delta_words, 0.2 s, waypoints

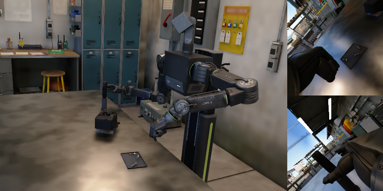R -220 549 1995, -40 -5 -91, -90 -18 41, 81, tips 12 -9 103, 18 84 106, 3 88 105, -10 88 102, -24 86 87. L 93 554 1180, -3 100 1, 100 3 7, 0, tips 18 -37 67, 15 -40 104, 5 -37 62, -9 -34 55, -19 -33 50. Base. Camera 699, 2 28 96, 100 -6 0

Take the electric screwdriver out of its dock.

R left 8 down 1 tipaway 1t500500500i500503499m500500500r500500500l500501500 L right 0 tipaway 0t500500500i499500500r500500500l500500500 B500500500
